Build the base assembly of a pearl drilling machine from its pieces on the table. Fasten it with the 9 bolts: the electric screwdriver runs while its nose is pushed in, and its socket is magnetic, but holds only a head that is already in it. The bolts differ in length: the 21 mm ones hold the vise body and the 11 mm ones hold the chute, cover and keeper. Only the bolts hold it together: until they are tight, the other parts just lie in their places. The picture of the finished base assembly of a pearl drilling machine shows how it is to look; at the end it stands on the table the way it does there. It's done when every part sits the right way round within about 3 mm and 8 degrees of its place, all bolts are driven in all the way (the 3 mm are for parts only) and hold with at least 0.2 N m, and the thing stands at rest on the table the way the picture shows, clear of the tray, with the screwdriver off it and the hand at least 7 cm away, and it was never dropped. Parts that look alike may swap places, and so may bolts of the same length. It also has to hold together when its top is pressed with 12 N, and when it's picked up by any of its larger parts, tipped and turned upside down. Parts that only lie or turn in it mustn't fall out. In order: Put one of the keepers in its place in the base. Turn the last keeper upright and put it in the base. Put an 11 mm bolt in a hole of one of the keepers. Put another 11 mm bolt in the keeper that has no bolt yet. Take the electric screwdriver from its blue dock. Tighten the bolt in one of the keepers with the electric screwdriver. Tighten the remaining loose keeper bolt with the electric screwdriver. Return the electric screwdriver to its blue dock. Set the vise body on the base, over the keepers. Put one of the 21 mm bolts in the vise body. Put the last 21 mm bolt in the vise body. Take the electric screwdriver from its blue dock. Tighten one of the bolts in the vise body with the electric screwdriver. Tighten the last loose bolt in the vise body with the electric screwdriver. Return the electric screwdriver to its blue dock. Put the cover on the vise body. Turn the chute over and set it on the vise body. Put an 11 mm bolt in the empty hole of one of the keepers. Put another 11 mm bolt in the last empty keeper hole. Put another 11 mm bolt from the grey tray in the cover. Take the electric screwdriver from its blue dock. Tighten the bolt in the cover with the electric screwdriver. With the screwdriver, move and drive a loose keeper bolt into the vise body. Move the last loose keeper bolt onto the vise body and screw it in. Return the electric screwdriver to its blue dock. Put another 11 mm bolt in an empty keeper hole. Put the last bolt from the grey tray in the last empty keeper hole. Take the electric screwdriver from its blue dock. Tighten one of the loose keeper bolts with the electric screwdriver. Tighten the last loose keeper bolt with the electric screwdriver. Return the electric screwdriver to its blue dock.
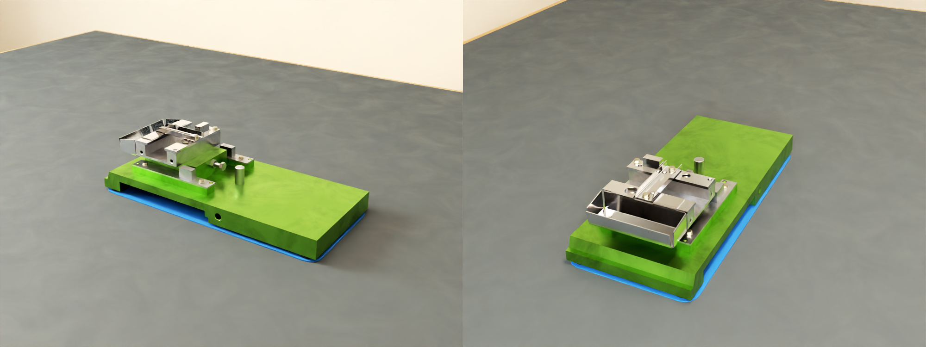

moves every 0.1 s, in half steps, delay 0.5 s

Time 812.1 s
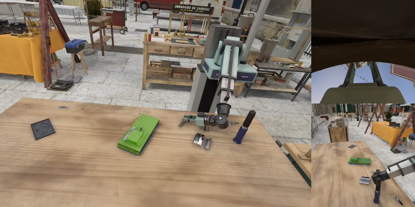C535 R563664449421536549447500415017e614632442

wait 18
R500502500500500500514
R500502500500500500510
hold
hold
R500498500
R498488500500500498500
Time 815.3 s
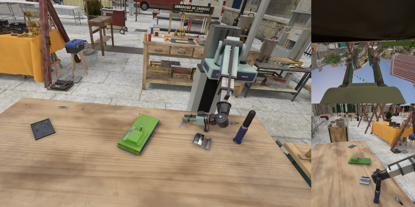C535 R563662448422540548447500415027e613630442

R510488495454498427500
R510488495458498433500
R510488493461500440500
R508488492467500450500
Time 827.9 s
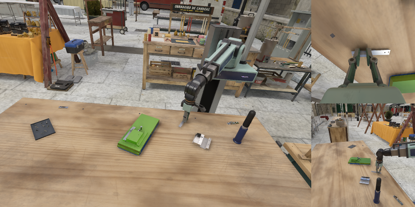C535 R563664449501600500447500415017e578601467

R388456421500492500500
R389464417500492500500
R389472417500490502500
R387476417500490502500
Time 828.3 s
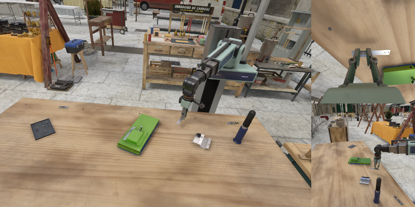C535 R556654444501600500449500414017e573594464

R385484417500490502500
R385488415500490500500
R387496415500492500500
R389502417500492500500
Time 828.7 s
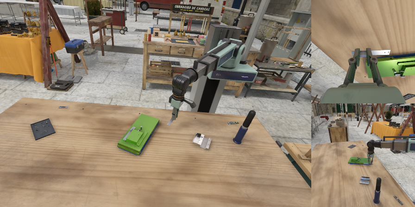C535 R539647431501600500452501412017e557588451

R396510424
R406516432498494500500
R425524445
R446532461
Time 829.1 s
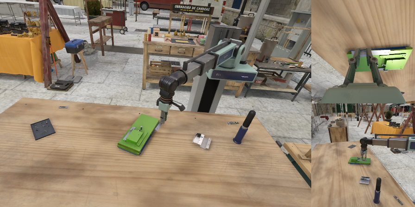C535 R520644418501600500457501409017e540586438

R469534478500498502500
R485532489
R494522498
hold
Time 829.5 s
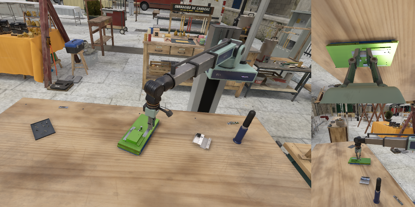C535 R504646406501600500461501408017e523587425

R500506500
hold
hold
hold
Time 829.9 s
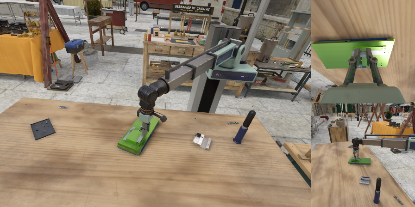C535 R499651403501600500462500408017e516592420

hold
hold
hold
hold
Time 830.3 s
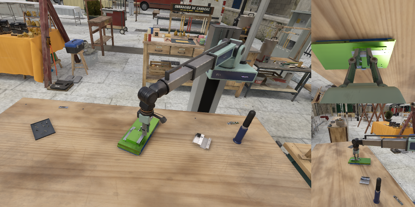C535 R498652403501600500462500408017e516593420

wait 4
R500508500
R500518502
R500526502
R498528502
R498522500
hold
hold
hold
R502502500
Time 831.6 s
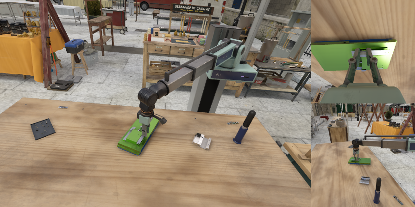C535 R498654403501600500462500408017e516595420

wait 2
R502504502498500498500
R500504502
R498504502
hold
R498504500
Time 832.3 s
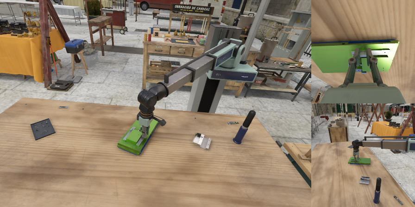C535 R498657403500600500462500408017e516597420

hold
R498504498
hold
R500504500
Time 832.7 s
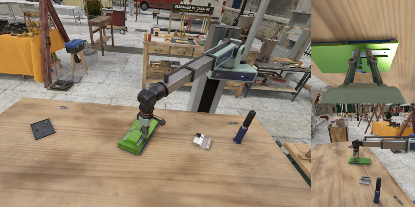C535 R498657403501600499462500408017e515597420

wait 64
R500502500
R500502500500500500514
R500500500500500500510
hold
hold
hold
hold
R500496500
R500486500
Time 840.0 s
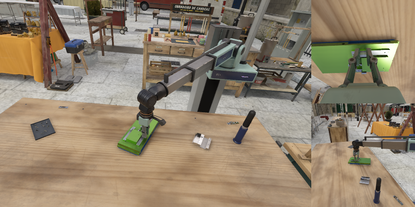C535 R498657403501600499462500408017e515597420

R498470500
R494452500
R486446501
R472454498
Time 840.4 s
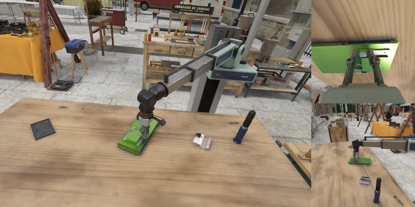C535 R498657403501600499462500408027e515597420

R464466498
R464480496
R474488498
hold
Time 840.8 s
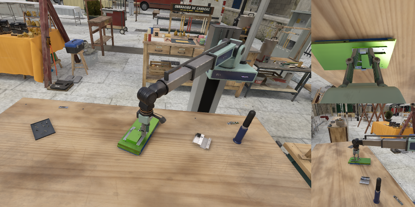C535 R498652403501600499462500408027e515594420

hold
hold
hold
hold
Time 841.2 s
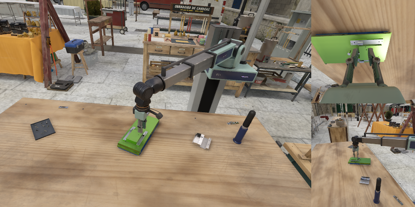C535 R493646403501600499462500408027e511588420

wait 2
B500499500
B500494500
B500487500
B499478500
B499470501
B500463501
B500456501
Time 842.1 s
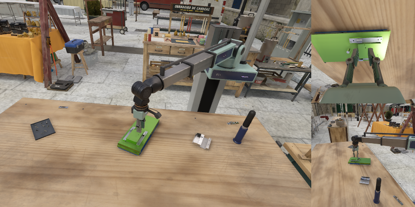C535 R491646402501600499462500408027e509587420

B499450500
B499444500
B500439501
B500435501
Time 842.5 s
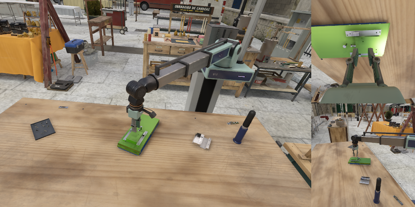C535 R484646403501600499462500408027e501587420

B499431501
B499428501
B499427501
B499426501
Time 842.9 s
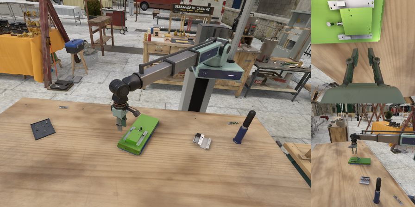C535 R463646403501600499462500408027e481587421

B499426501
B499426501
B499428501
B499431501
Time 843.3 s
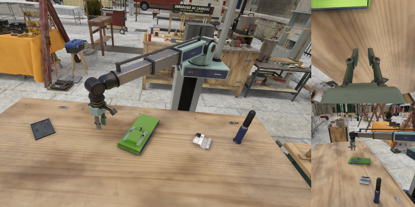C535 R435646404501600499462500407027e453587421

B499435501
B499439501
B499444501
B499449501
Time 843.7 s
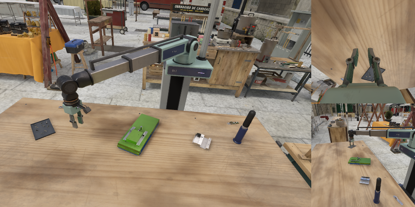C535 R405646404501600499462500407027e422587422

B499456501
B499463500
B499470500
B499477500
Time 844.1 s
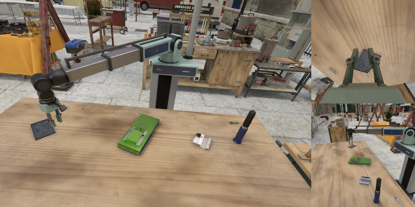C535 R377646405501600499463500407027e395587422

B500486501
B500494500
hold
hold
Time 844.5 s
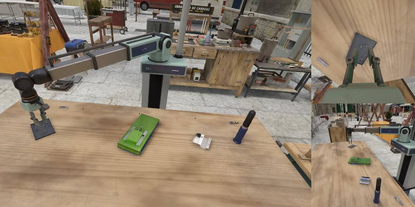C535 R359646405501600499463500407027e376587423

hold
hold
hold
hold
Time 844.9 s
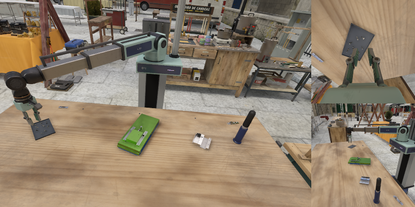C535 R352646405501600499463500407027e370587423

hold
hold
hold
hold
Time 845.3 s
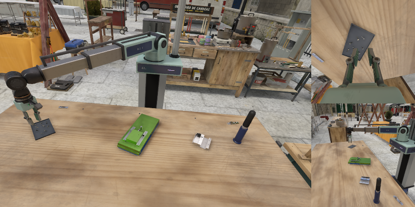C535 R352646406501600499463500407027e370587423

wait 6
R498502500500506500500
R496506500500514500540
R492510500500526500540
R488514499500540500540
R486518499500556500540
R486520501500570500516
R486520501500580500500
R486518501500586500500
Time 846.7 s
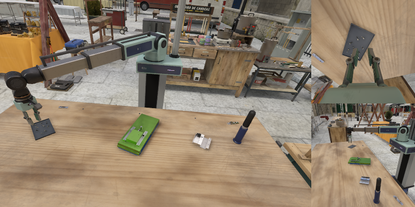C535 R352646406501600499461500408027e369588423

R484518501500590500500
R484518501500590500500
R486518501500592500500
R486518501500590500500
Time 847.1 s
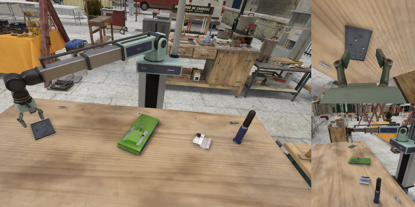C535 R350649405501600499438500422070e368590423

R488518499502592500500
R486518499502590500500
R488518499500590500500
R488520501500588500500
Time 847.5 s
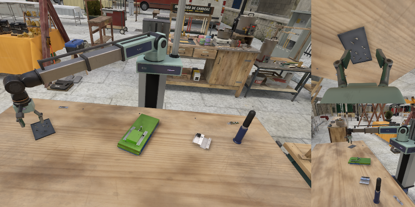C535 R348652406500600499409500459070e366593423

R488520503500584500500
R486518501500576500500
R486516501500566500500
R488514499500556500500
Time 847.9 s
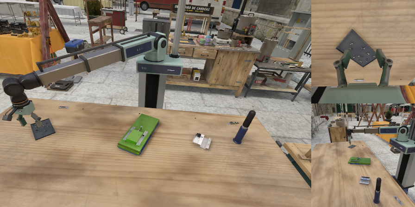C535 R346654405500600499400500508070e364595422

R490514499500542500500
R492512500500532500500
R494508500500520500500
hold
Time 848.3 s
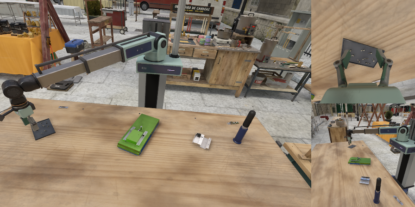C535 R344658406500600500415500552070e362598422

hold
hold
hold
hold
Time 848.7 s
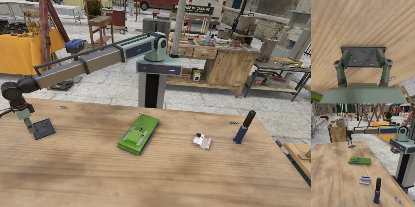C535 R342660405500600500432500573070e360600422

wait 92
R500500500500498498500
R502500502502492496500
R504500504506482494460
R508502508511470491460
R509502511517456487460
R511502513523444483460
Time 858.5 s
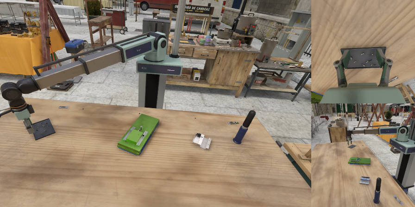C535 R341660405500600500435500576070e360600422

R511502515529434482483
R511504515533428484500
R509504515535424486500
R509504515537424488500
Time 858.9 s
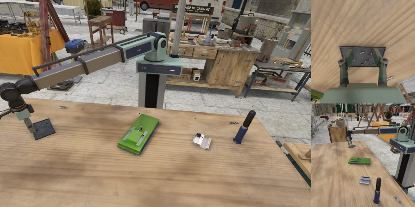C535 R342660406503600504428500569040e359600421

R509502513539422492500
R507502512540422496500
R505500512540422502500
R505500512540422506500
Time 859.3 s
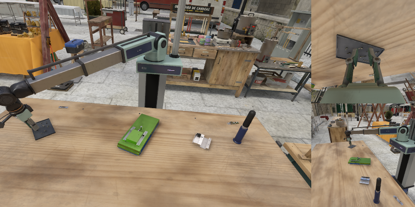C535 R344661408508598521408499539017e357602415

R505498514537422510500
R507500512537422514500
R505500512535422518500
R505500510533422522500
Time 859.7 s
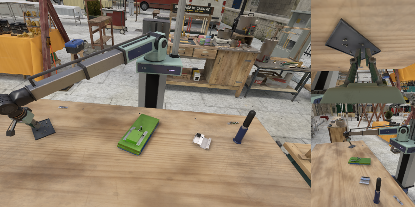C535 R345662411498591542400499497011e362606406

R504498508531422526500
R506498508528424528500
R508498508524428529500
R508500506518432527500
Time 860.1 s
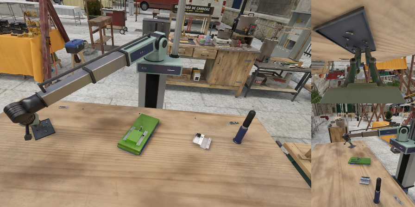C535 R346662413473580553411499455011e375611401

R508500506515440525500
R508500506511450523500
R508502506507460518500
R508500504503470514500
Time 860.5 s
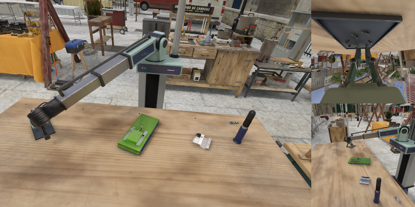C535 R347662415441565547437499422011e393618406

R506502502501478510500
hold
R500500500
hold
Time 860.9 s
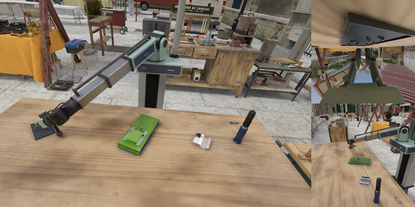C535 R348662416420553530465500406011e406624417

hold
hold
hold
hold
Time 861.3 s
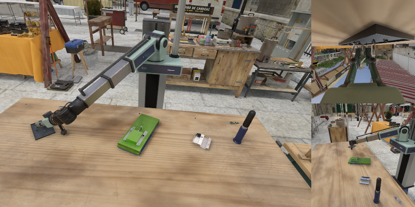C535 R349662416415548521476499403011e411627423

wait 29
R498500502
R490502503
R476504507500498500500
R459506512
R449508515
R451512513500496500500
R459516510
R474518506
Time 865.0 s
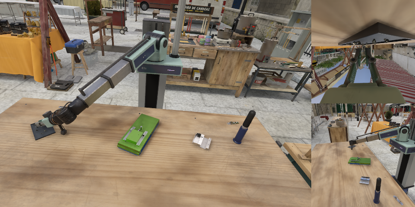C535 R347662417414548520477499403011e410627424

R488518503
R496514500
hold
hold
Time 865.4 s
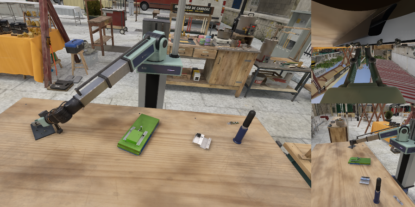C535 R341663419414548519478499402011e404628426

R500504500500500500489
hold
hold
hold
